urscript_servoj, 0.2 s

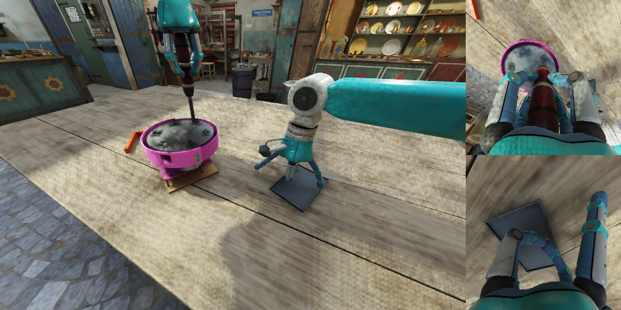R joints 55 21 -60 73 57 -86 72, 481 -98 24, 0 0 -100, 96 -28 0, 0, tips 0 -5 111, 86 0 117, 0 6 111, -80 0 120. L joints 82 36 -61 66 -96 97 28, 570 177 259, 0 0 -100, 96 -30 0, 23, tips 0 19 122, 19 0 122, 0 -18 122, -16 0 122. Torso joints 473. Base. Head 7 37. Camera 162 11 321, 80 10 -60, 13 -99 0
servoj([0.9626, 0.3610, -1.0543, 1.2705, 0.9958, -1.5024, 1.2626]) # right
rq_move(255) # right
set_thumb([0.000, -0.005, 0.111]) # right
set_index([0.086, 0.000, 0.117]) # right
set_middle([0.000, 0.006, 0.111]) # right
set_ring([-0.080, 0.000, 0.120]) # right
servoj([1.4277, 0.6285, -1.0628, 1.1513, -1.6828, 1.7014, 0.4838]) # left
rq_move(209) # left
set_thumb([0.000, 0.019, 0.122]) # left
set_index([0.019, 0.000, 0.122]) # left
set_middle([0.000, -0.018, 0.122]) # left
set_ring([-0.016, 0.000, 0.122]) # left
set_torso([0.473])
set_base([0.000, 0.000, 0.0000])
set_head([0.1257, 0.6401])

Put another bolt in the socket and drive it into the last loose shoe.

servoj([0.9637, 0.3597, -1.0543, 1.2671, 0.9964, -1.5020, 1.2610]) # right
rq_move(254) # right
set_thumb([0.000, 0.002, 0.105]) # right
set_index([0.085, 0.000, 0.117]) # right
set_middle([0.000, -0.005, 0.102]) # right
set_ring([-0.076, 0.000, 0.122]) # right
servoj([1.4198, 0.6252, -1.0675, 1.1468, -1.6846, 1.6971, 0.4811]) # left
rq_move(239) # left
set_thumb([0.001, -0.006, 0.107]) # left
set_index([-0.016, 0.002, 0.097]) # left
set_middle([0.005, 0.014, 0.099]) # left
set_ring([0.016, 0.002, 0.099]) # left
set_base([0.000, 0.000, -0.0003])
set_head([0.1239, 0.6403])
